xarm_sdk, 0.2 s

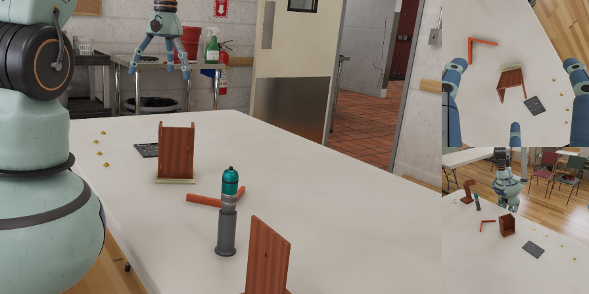R 362 298 347, -2 -1 -100, -38 92 0, 142, tips 0 -82 147, 71 41 147, -71 41 147. Base. Camera -82 -750 494, 50 82 -29, 86 -50 6
arm.set_servo_cartesian([361.5, 298.1, 346.8, 179.9, -1.2, -157.6])
arm.set_gripper_position(850)
arm.move_thumb(0.0, -81.8, 146.7)
arm.move_index(70.8, 40.8, 146.7)
arm.move_middle(-70.7, 40.7, 146.7)
base.move(0.0, 0.0, 0.0)

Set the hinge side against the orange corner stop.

arm.set_servo_cartesian([375.4, 314.4, 328.8, 180.5, -1.6, -165.6])
arm.move_index(70.7, 40.7, 146.8)
base.move(0.0, -0.1, 0.0)
